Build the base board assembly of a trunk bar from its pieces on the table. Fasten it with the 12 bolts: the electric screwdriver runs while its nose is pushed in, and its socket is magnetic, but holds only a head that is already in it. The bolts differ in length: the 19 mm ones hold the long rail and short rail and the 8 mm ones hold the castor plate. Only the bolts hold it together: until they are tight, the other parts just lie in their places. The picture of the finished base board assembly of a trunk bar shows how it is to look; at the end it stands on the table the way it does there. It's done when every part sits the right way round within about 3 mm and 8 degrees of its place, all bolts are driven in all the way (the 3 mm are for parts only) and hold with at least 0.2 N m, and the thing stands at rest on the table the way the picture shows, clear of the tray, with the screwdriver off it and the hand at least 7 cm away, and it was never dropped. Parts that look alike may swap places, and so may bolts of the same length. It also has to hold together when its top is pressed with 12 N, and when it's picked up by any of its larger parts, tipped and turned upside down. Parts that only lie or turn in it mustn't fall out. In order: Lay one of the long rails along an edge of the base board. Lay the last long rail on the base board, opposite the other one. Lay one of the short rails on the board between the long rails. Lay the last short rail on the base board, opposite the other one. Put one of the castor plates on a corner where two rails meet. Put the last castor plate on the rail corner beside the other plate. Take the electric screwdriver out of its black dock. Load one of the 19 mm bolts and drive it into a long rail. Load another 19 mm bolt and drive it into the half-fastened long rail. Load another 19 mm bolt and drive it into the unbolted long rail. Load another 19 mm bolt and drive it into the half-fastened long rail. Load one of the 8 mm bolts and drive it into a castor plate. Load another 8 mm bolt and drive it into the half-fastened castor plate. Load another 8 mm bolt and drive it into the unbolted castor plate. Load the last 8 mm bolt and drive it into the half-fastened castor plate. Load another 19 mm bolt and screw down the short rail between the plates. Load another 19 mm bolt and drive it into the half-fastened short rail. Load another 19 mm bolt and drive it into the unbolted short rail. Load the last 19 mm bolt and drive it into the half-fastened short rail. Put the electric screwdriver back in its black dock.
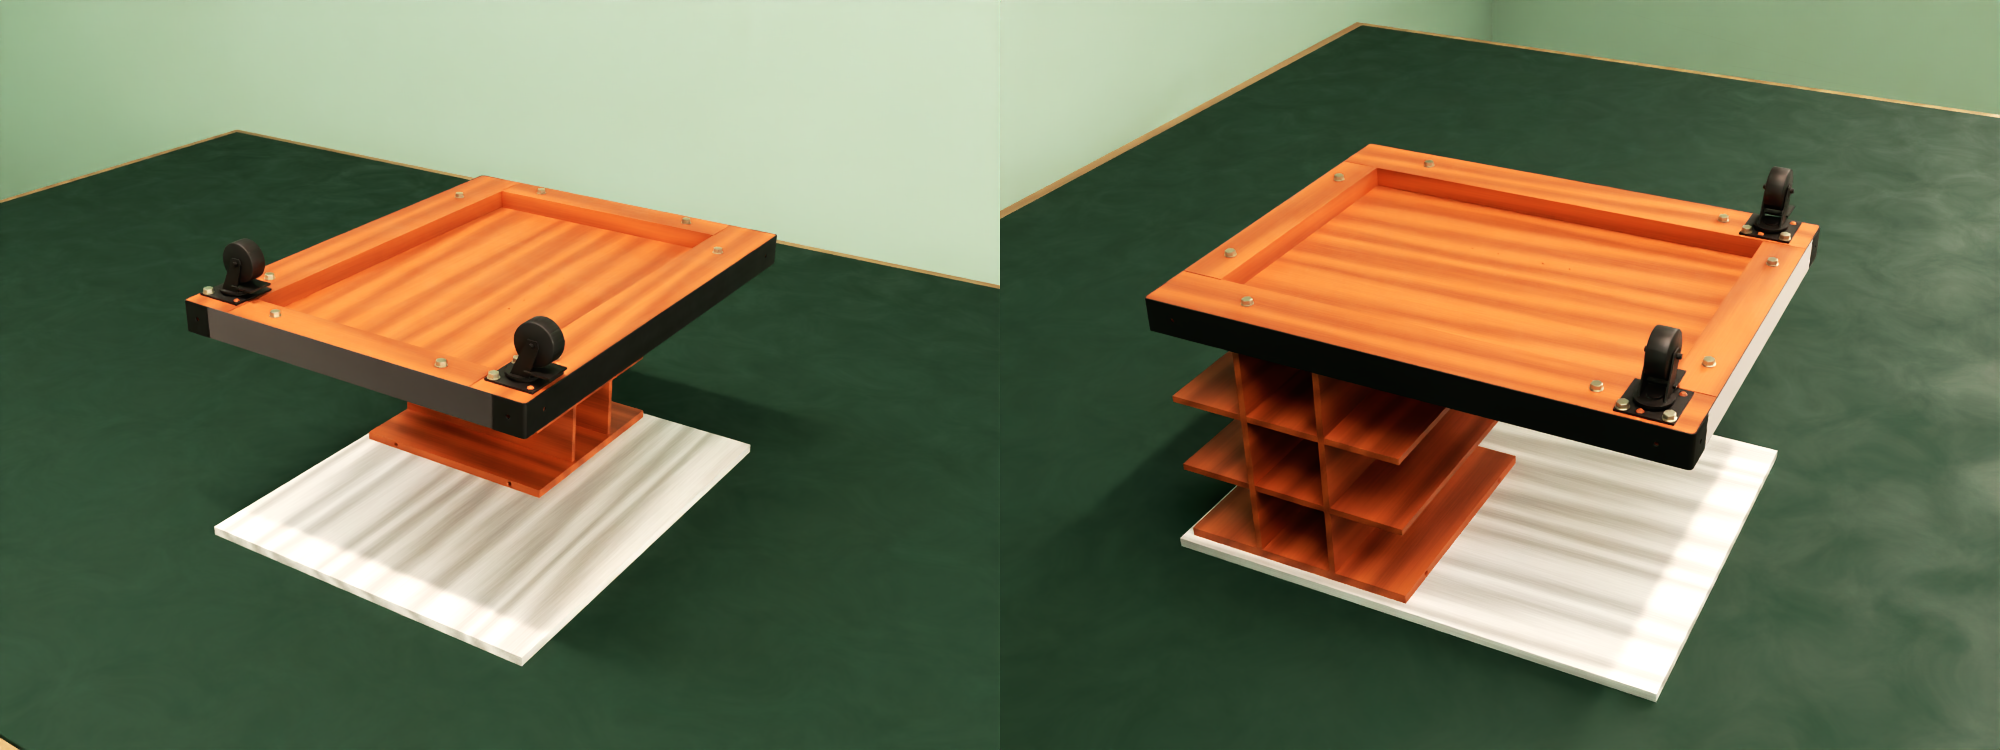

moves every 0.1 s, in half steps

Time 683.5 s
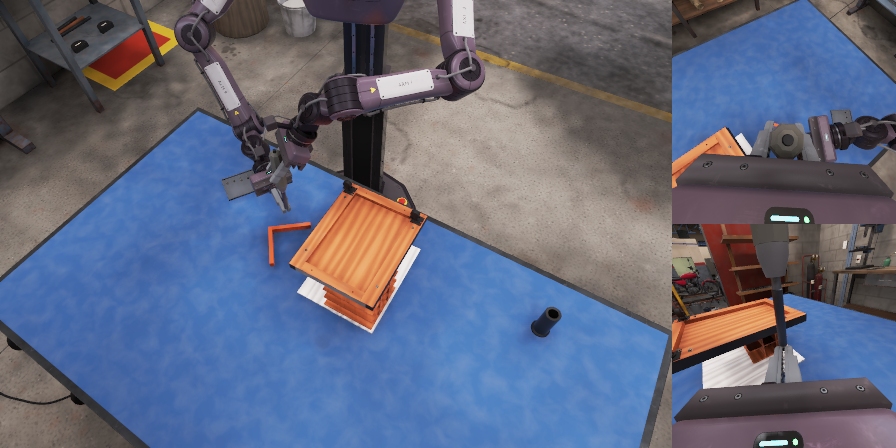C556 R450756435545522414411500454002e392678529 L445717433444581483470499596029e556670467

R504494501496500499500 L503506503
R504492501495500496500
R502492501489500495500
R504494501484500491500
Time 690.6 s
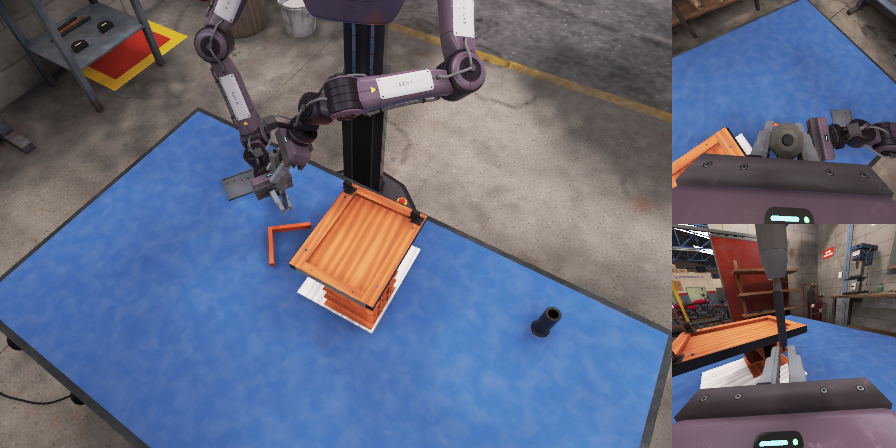C556 R450755436547502412412501453010e402688531 L445716433444581483470499596029e556671467

R467504548515500507500
R453510559528502512500
R442514568542502519500
R438518573549502523500
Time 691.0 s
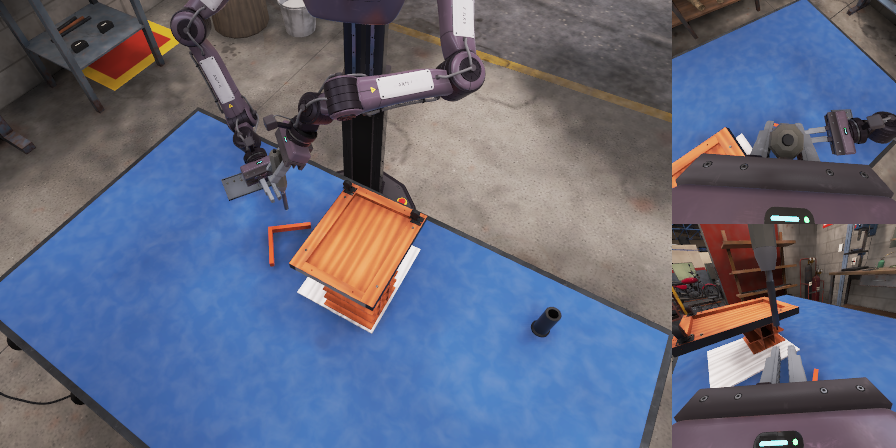C556 R440757448544525414411502455010e386674535 L445716433444581483471500596029e556671467

R438522575551502524500
R438526575551502524500 L506490502
R438528575551502524500 L508480502e500486492
R440532576551502524500 L522468509
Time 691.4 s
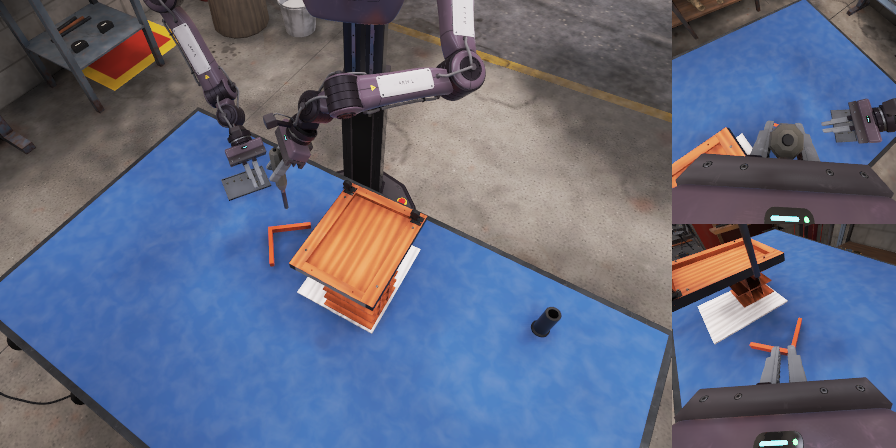C556 R425763464534563430409503458010e374656543 L446715434444581483471500596029e557670466

R438534573549502523500 L545460518498500499500
R438538573549502523500 L565456526
R436540573549502523500 L576456531
R436542573548502521500e500488479 L584462534
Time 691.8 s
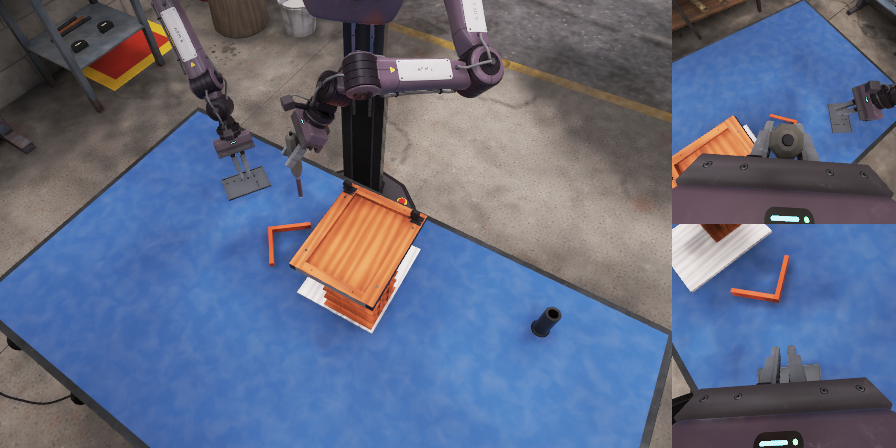C556 R411771480520588458408502460010e371648546 L458706438444581482470501595029e568668467

R438544573548504521500 L587468537
R439544569546504522500 L588478539
R442544566544502522500 L590488540
R455544551535502517500 L588496539
